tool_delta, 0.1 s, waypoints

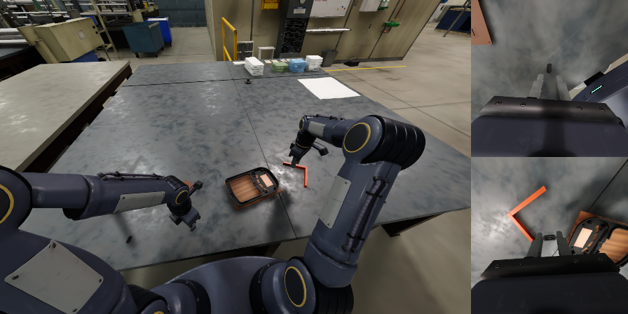R 288 568 504, 0 100 1, -72 0 -70, 28. L -177 611 241, 0 100 0, 79 0 -61, 24. Base. Head -9 46. Camera 685, 0 72 69, 100 0 0

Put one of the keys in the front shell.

R465536500500500473495 L501501500500500499500 E503500
